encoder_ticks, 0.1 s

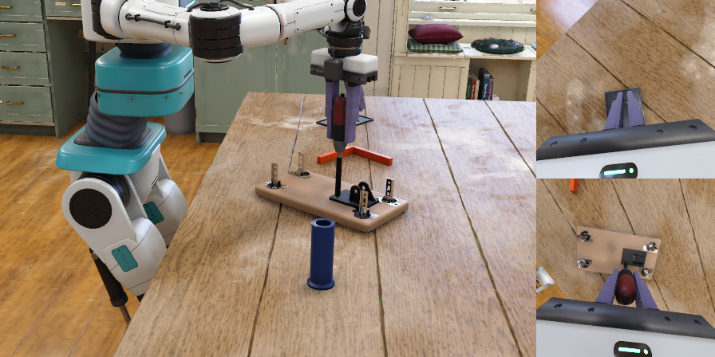R joints 89 45 -85 93 -90 93 -6, 499 -232 169, 1 2 -100, 82 -57 0, 33. L joints 85 57 -106 88 -119 68 -89, 554 445 45, 28 32 -91, 76 -65 0, 9. Torso joints 342. Base. Camera 485 -1640 619, -9 93 -36, 100 10 1
3065,2560,1077,3112,1024,3110,1975,33,3014,2699,841,3049,694,2817,1038,9,342,0,0,2048

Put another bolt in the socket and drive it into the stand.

3067,2556,1078,3110,1024,3111,1976,0,3014,2700,841,3049,694,2816,1038,10,342,0,0,2048
